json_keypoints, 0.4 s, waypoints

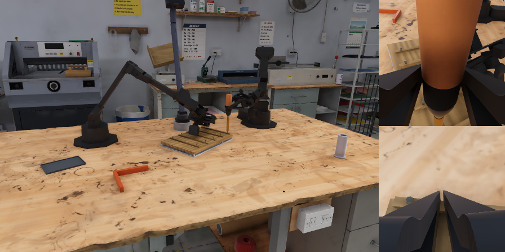R 126 104 803, -46 58 -67, 78 62 0, 3. L 230 167 924, 3 -94 -34, -100 -3 0, 30. Camera 1417 -471 1230, -90 33 -29, 34 94 1
{"right": {"points": [181.2, 34.2, 883.2, 116.7, 96.9, 802.9, 134.5, 111.1, 802.9]}, "left": {"points": [226.6, 280.2, 964.8, 204.8, 166.6, 924.3, 254.8, 168.1, 924.1]}}

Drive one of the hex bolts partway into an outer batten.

{"left": {"points": [230.5, 280.7, 962.0, 210.4, 167.6, 922.1, 250.4, 167.6, 921.9]}}
